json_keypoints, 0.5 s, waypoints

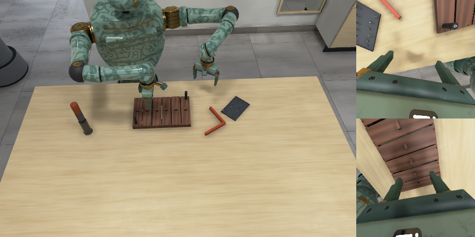R 491 10 126, 0 1 -100, 94 -33 0, 70. L 436 331 123, 0 0 -100, -67 -74 0, 110. Base. Camera 1364 -88 1190, -55 16 -82, 29 96 -1
{"right": {"points": [491.0, 8.8, 246.3, 448.6, 24.5, 126.4, 533.6, -5.2, 126.3]}, "left": {"points": [436.4, 331.0, 243.5, 392.4, 282.9, 123.7, 479.7, 378.8, 123.3]}, "base": [0.0, 0.0, 0.000]}

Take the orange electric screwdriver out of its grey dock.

{"right": {"points": [492.8, -72.9, 380.1, 454.1, -48.5, 260.3, 530.6, -95.9, 259.8]}, "left": {"points": [436.4, 330.6, 243.6, 392.2, 282.6, 123.8, 479.7, 378.7, 123.5]}}
